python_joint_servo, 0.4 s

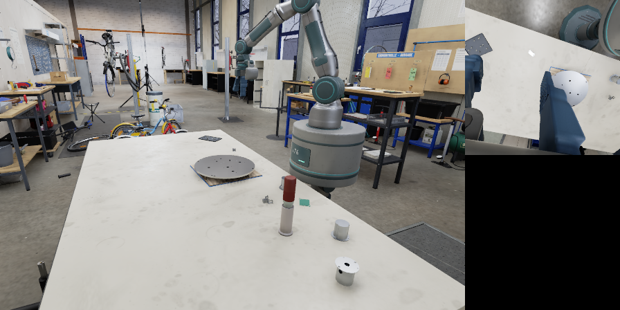R joints 58 16 110 0 54 -58, 284 -406 359, 0 -1 -100, 0 100 -1, 90. Torso joints 248. Base. Camera 945 985 530, -37 -87 -33, -92 39 1
arm.servo_j([1.008, 0.275, 1.917, -0.002, 0.949, -1.006])
arm.gripper.move(0.090)
torso.move(0.248)
base.move(0.000, 0.000, 0.000)

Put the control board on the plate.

arm.servo_j([1.008, 0.277, 1.920, -0.002, 0.944, -1.006])
torso.move(0.202)
